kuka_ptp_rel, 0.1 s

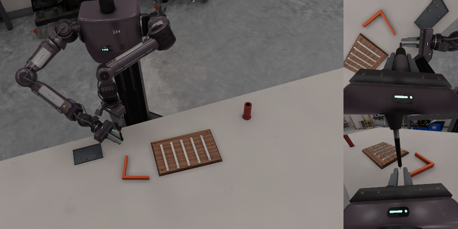R joints 53 48 -108 100 22 5 -124, 473 -4 841, 48 83 -28, 86 -50 0, 14. L joints 116 10 -115 92 -69 24 131, 481 10 998, 1 0 -100, -64 -77 0, 32. Torso joints 740. Base. Camera 1642 324 2324, -66 -3 -75, 3 100 -7

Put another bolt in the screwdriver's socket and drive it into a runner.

R: PTP_REL {A1 0.12, A2 1.56, A3 -0.20, A4 1.03, A5 -0.01, A6 0.60, A7 -0.23}
L: PTP_REL {A1 0.08, A2 -0.16, A3 0.10, A4 -0.17, A5 -0.12, A6 0.15, A7 -0.01}
L: GRIP(0.0)
